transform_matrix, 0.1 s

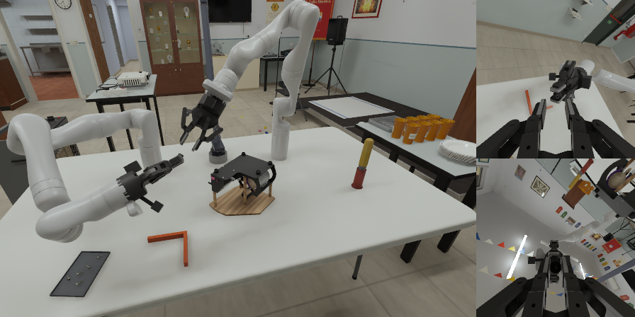R 533 -208 1073, -27 92 29, -77 -3 -63, 16. L 498 -154 1119, 51 -60 -61, -36 -80 48, 30. Camera 1146 -180 1410, -85 22 -49, 25 97 -1
right matrix: 0.572 -0.774 -0.269 0.533 0.393 -0.030 0.919 -0.208 -0.720 -0.632 0.287 1.073; gripper: 0.016
left matrix: 0.779 -0.360 0.514 0.498 0.025 -0.801 -0.599 -0.154 0.627 0.479 -0.614 1.119; gripper: 0.030

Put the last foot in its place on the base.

right matrix: 0.572 -0.777 -0.265 0.535 0.392 -0.025 0.920 -0.201 -0.721 -0.629 0.290 1.076; gripper: 0.000
left matrix: 0.779 -0.360 0.514 0.498 0.025 -0.800 -0.599 -0.154 0.627 0.480 -0.614 1.119
